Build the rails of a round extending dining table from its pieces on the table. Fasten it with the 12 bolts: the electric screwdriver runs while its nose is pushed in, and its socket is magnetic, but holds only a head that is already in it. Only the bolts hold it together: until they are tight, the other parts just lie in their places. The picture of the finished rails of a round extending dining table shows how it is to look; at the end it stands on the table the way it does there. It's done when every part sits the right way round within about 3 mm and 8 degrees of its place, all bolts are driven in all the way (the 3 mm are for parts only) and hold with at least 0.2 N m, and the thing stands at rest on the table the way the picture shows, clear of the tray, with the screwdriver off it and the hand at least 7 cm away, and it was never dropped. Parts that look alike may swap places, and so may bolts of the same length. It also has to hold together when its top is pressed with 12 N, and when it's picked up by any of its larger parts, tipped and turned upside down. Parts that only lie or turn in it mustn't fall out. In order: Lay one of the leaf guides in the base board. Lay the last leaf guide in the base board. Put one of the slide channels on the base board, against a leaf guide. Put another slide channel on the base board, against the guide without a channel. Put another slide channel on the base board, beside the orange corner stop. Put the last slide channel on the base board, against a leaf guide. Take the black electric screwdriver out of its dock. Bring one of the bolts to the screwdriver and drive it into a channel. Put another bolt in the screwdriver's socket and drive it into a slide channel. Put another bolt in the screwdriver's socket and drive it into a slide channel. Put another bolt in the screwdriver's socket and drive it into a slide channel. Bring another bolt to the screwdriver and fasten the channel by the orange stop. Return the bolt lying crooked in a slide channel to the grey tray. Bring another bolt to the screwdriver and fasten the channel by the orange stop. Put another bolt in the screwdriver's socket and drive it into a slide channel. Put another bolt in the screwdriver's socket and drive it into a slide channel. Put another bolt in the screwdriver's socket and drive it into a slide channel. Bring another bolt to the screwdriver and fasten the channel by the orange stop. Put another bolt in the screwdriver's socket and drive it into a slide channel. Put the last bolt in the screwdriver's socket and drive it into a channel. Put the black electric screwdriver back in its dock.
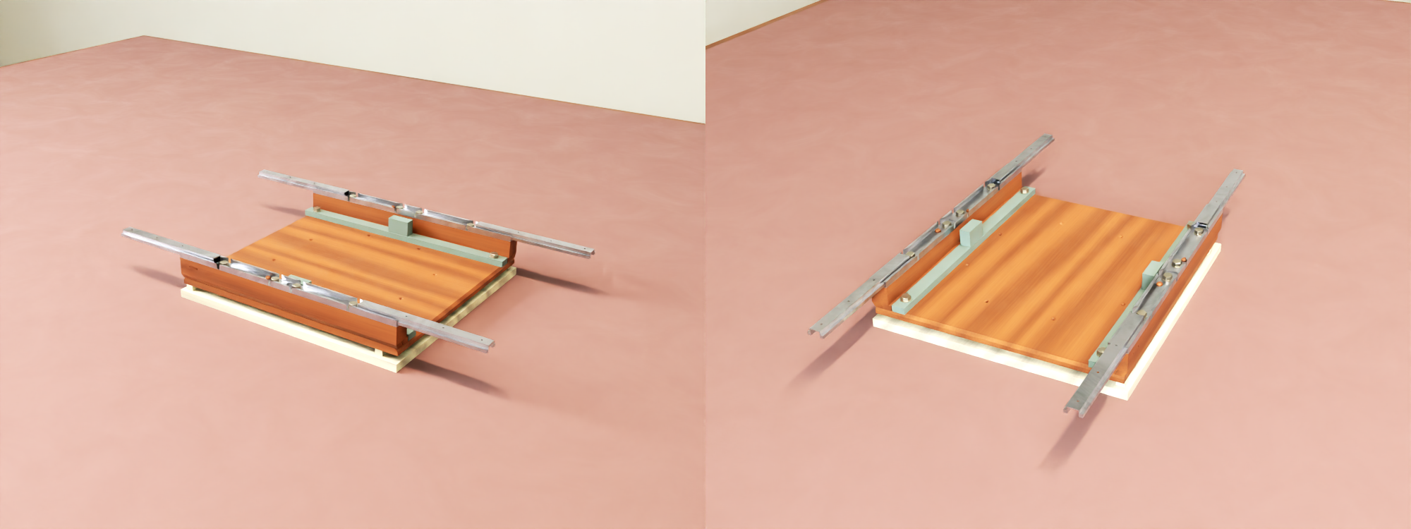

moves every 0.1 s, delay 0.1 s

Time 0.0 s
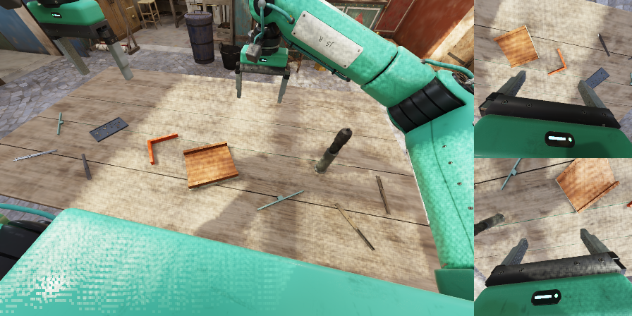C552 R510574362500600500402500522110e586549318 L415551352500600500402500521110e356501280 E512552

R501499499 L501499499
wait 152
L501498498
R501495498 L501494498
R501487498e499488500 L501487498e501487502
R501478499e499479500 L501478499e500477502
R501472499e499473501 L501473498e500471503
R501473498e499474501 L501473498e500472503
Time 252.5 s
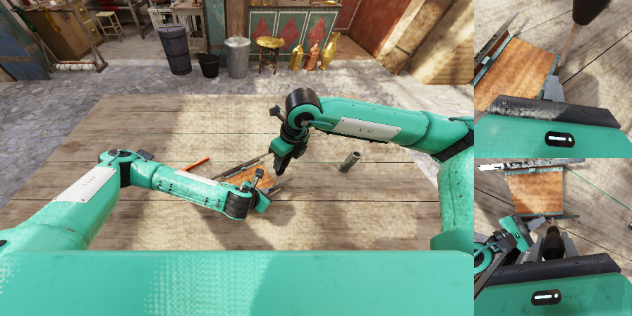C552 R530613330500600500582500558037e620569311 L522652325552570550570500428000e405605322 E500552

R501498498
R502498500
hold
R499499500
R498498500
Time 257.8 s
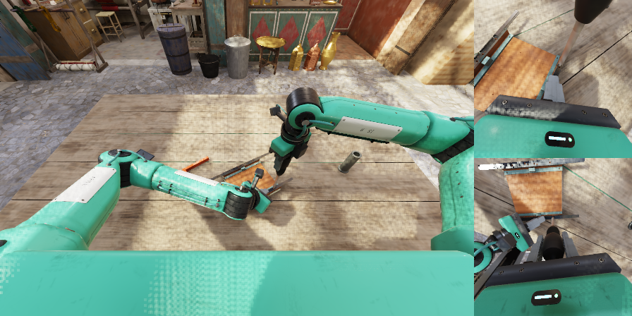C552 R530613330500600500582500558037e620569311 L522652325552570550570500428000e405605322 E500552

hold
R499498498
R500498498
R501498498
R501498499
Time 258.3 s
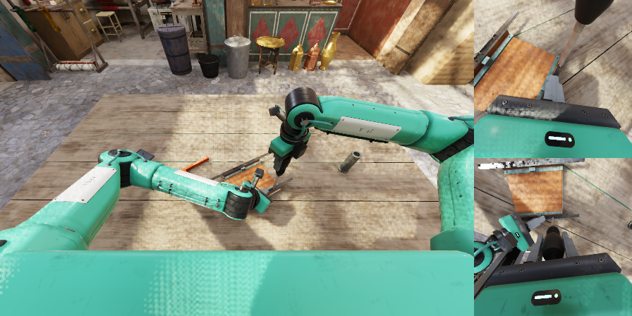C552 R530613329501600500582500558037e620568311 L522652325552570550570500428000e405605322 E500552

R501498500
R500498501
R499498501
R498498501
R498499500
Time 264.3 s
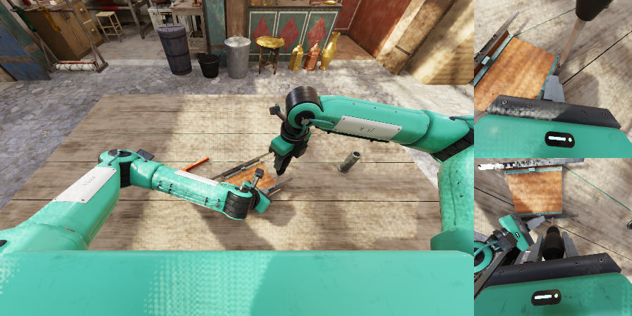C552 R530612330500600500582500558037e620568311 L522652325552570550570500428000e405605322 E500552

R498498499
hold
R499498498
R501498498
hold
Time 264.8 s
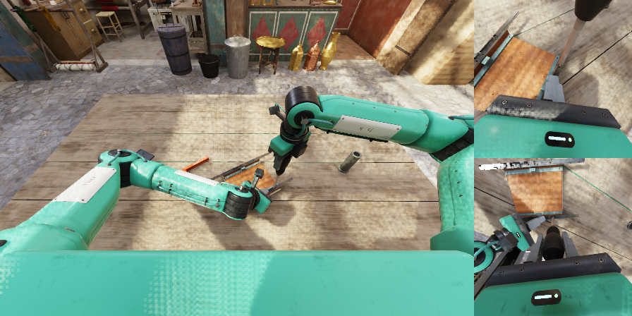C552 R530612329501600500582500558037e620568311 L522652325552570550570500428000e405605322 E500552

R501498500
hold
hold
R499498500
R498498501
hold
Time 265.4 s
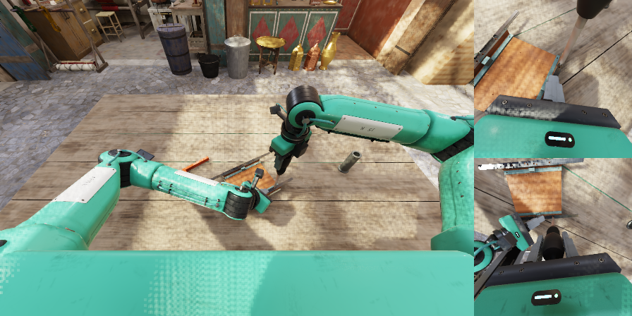C552 R530612330500600500582500558037e620568311 L522652325552570550570500428000e405605322 E500552

R498499499
R498498498
R499498497
R500498497
R501498498
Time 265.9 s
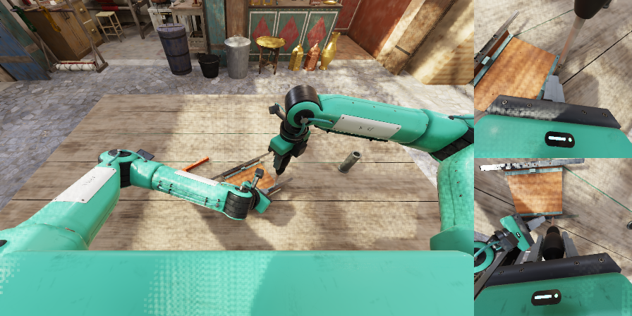C552 R530612330501600500582500558037e619568312 L522652325552570550570500428000e405605322 E500552

hold
R500498500
hold
R499499500
hold
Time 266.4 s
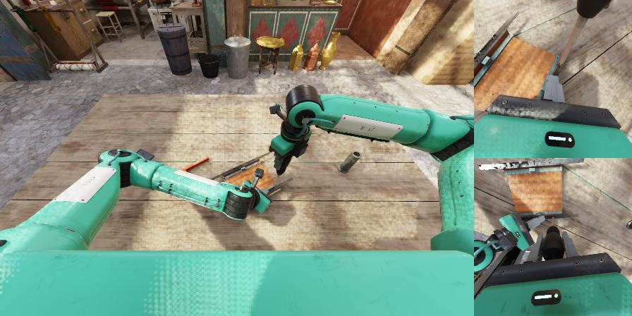C552 R530612330500600500582500558037e620568311 L522652325552570550570500428000e405605322 E500552

hold
hold
hold
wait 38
R500498499500500501500
hold
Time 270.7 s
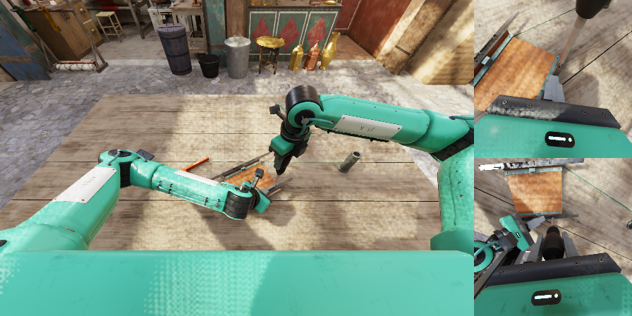C552 R530612330500600500582500558037e620568311 L522652325552570550570500428000e405605322 E500552

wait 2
R499498499
R499498498
hold
R500498498
hold
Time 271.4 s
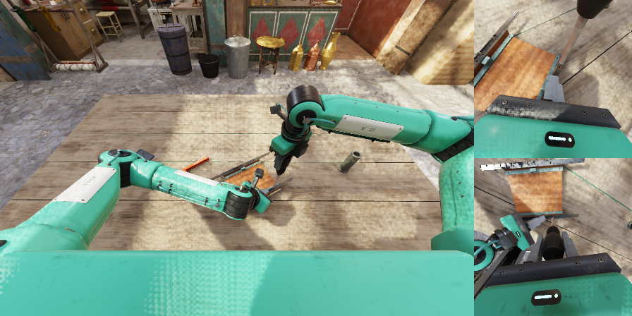C552 R530612329500600500582501558037e620568311 L522652325552570550570500428000e405605322 E500552

R501498499
R501498500
R500498501
hold
R498499500
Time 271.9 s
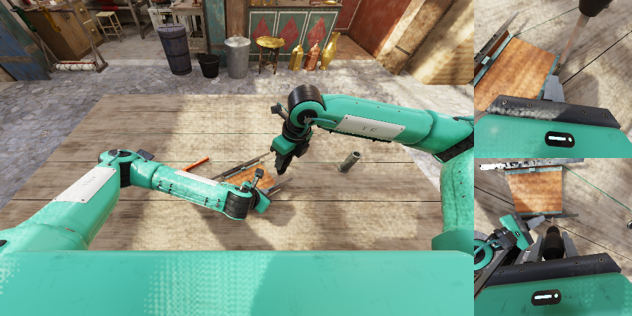C552 R531611330500600500582501558037e621568311 L522652325552570550570500428000e405605322 E500552

R497498500
R497498499
R498498498
R499498497
R500498497
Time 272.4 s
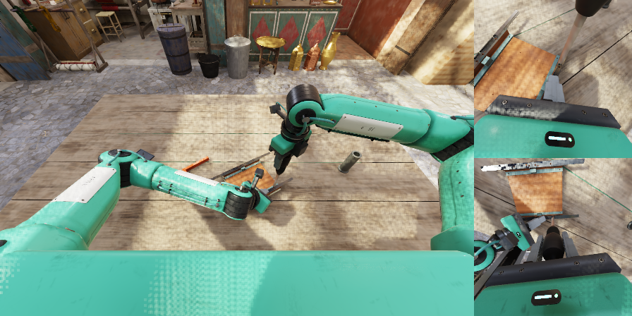C552 R530611330500600500582500558037e620568311 L522652325552570550570500428000e405605322 E500552

R501498498
hold
R500498500
hold
hold
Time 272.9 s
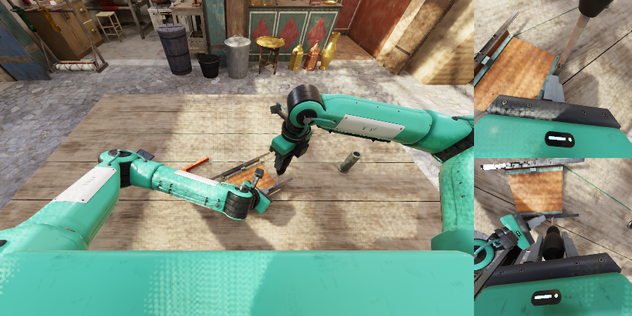C552 R530611329500600500582501558037e620568311 L522652325552570550570500428000e405605322 E500552

hold
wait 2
R499499500e494531499
hold
R500500499
hold
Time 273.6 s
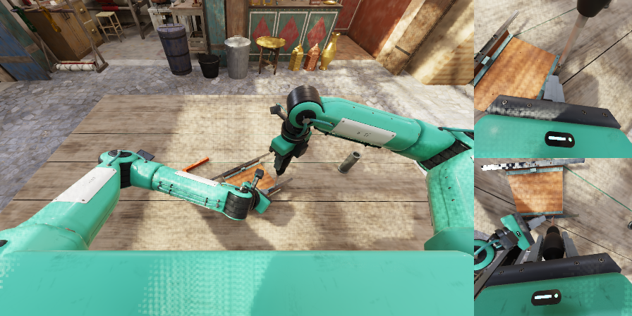C552 R530612330499600500581501558037e619577310 L522653325552570550570500428000e405605322 E500552

hold
hold
hold
hold
hold
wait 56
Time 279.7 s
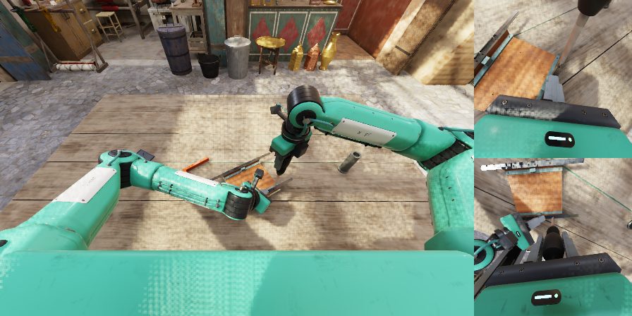C552 R530612330500600500582501558037e619576311 L522653325552570550570500428000e405605322 E500552

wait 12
R499499499
R499503499
R500506499
R500504499
hold
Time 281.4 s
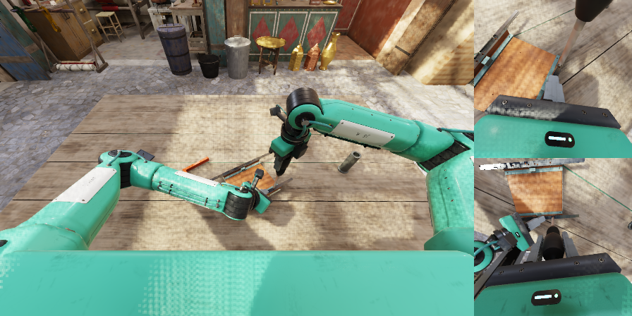C552 R530614330500600500582500558037e619577310 L522653325552570550570500428000e405605322 E500552

hold
hold
hold
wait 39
R499501499501500499500
R499503500
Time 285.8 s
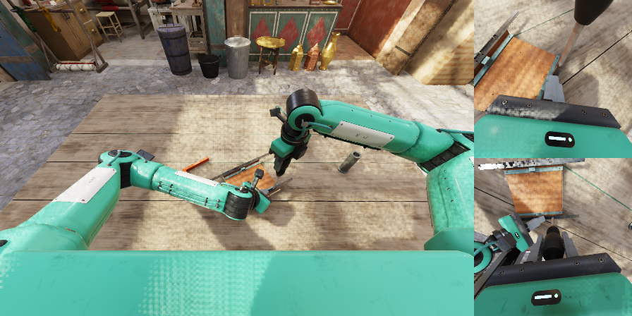C552 R530614330500600500582500558037e619577310 L522653325552570550570500428000e405605322 E500552

hold
R499498499
R499498498
R499500498
hold
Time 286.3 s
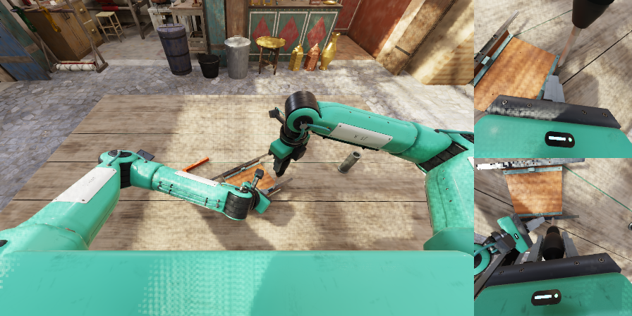C552 R530615330500600501581499558037e619578310 L522653325552570550570500428000e405605322 E500552

R500499499
R501499499
R501500500
hold
R499499501
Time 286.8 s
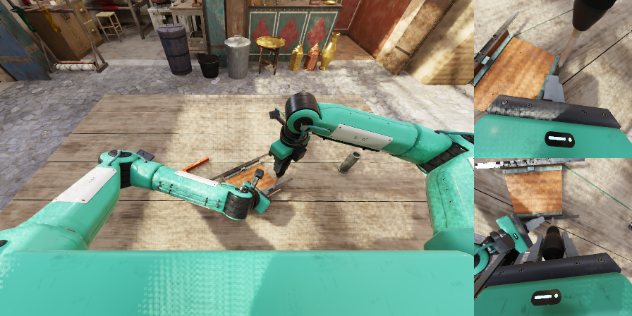C552 R530616330500600500581500558037e619578310 L522653325552570550570500428000e405605322 E500552

R499499501
R498500500
hold
R498499499
R498499498
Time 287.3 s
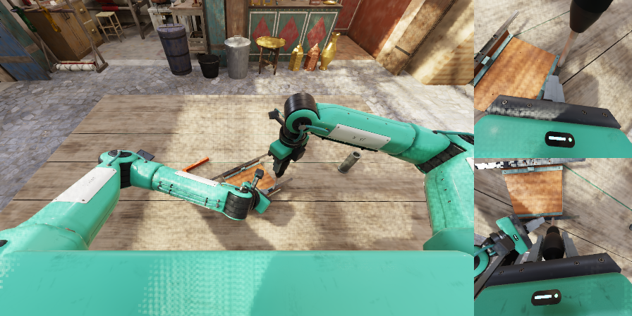C552 R530616330500600500582500558037e619579310 L522653325552570550570500428000e405605322 E500552

R499500497
hold
R501499499
R502499500
R501500500
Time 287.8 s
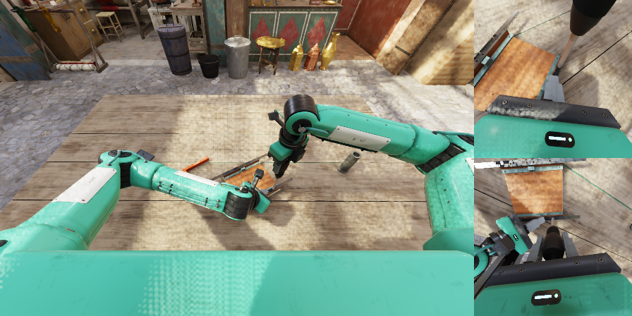C552 R530617329500600501581499558037e619579310 L522653325552570550570500428000e405605322 E500552

hold
R498500500
hold
hold
hold
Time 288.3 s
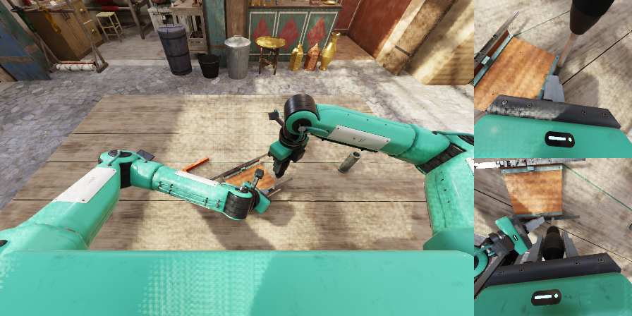C552 R530617330501600500582499558037e619579310 L522653325552570550570500428000e405605322 E500552

hold
Re496522498
hold
hold
hold
hold
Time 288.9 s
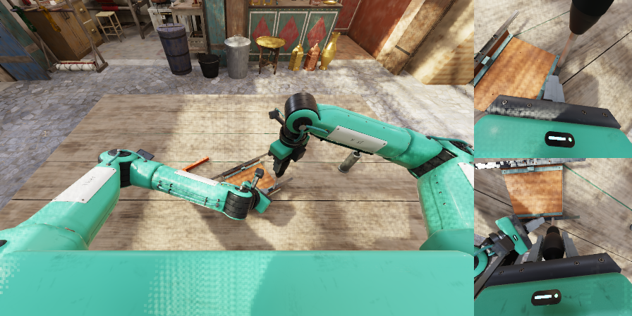C552 R530616330500600500582500558037e618583310 L522652325552570550570500428000e405605322 E500552

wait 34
R500501499
R500503499
R500504499
hold
hold
hold
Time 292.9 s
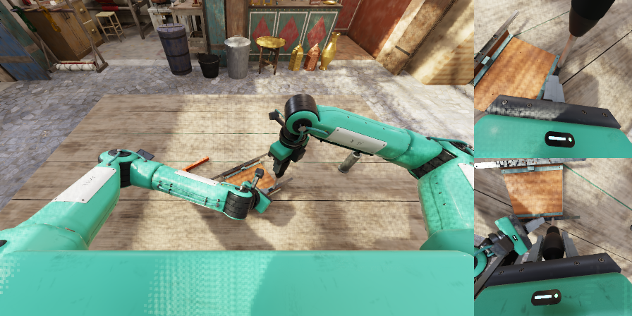C552 R530617330500600500581500558037e618584310 L522652325552570550570500428000e405605322 E500552

R500502500
hold
R500503500
hold
hold
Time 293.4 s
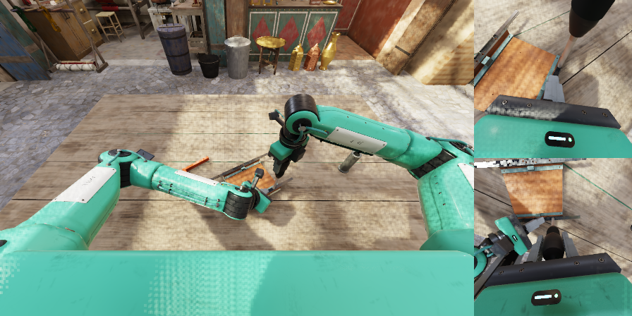C552 R530617330500600500581500558037e618584310 L522652325552570550570500428000e405605322 E500552

hold
hold
hold
hold
R500503500
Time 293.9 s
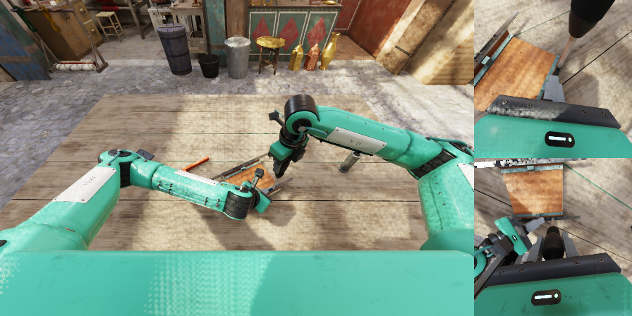C552 R530617330500600500581500558037e618584310 L522652325552570550570500428000e405605322 E500552

hold
hold
hold
hold
hold
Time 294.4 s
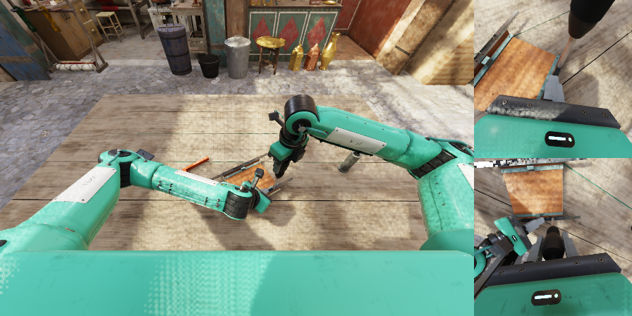C552 R530617330500600500581500558037e618584309 L522652325552570550570500428000e405605322 E500552

R500503499
hold
hold
R500502500
hold
